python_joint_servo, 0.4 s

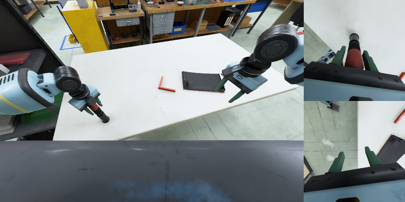R joints 113 65 -88 119 94 -94 116, 417 -312 1023, 0 0 -100, 88 47 0, 60. L joints 88 62 -80 118 77 -87 116, 414 293 903, 0 -1 -100, 86 -50 0, 50. Torso joints 459. Base. Head 0 56. Camera 152 0 1364, 56 0 -83, 0 -100 0
right.servo_j([1.980, 1.138, -1.536, 2.074, 1.637, -1.639, 2.022])
right.gripper.move(0.060)
left.servo_j([1.544, 1.078, -1.399, 2.063, 1.343, -1.510, 2.023])
left.gripper.move(0.050)
torso.move(0.459)
base.move(0.000, 0.000, 0.000)
head.move(-0.001, 0.978)

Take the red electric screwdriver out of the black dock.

left.gripper.move(0.053)
